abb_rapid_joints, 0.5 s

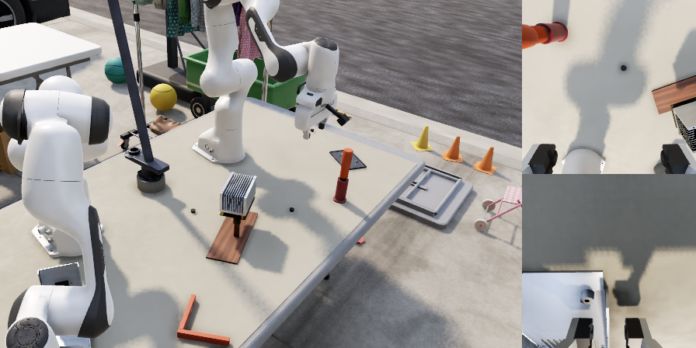R joints -23 37 -17 115 11 46 -15, 460 -718 22, -24 14 -96, -54 -84 1, 24. L joints 4 -15 10 139 3 56 11, 499 253 308, 0 0 -100, 0 -100 0, 80. Camera 1164 -1007 1012, -48 70 -53, 80 59 6
T_ROB_R: MoveAbsJ [-23.5,37.5,-17.3,115.1,11.4,45.8,-15.3], vmax, fine, tool0;
T_ROB_R: g_MoveTo 23.9;
T_ROB_L: MoveAbsJ [3.7,-15.0,9.6,138.6,3.0,56.2,11.4], vmax, fine, tool0;
T_ROB_L: g_MoveTo 80.0;

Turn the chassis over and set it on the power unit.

T_ROB_R: MoveAbsJ [-23.6,37.8,-17.2,115.2,11.6,45.3,-15.3], vmax, fine, tool0;
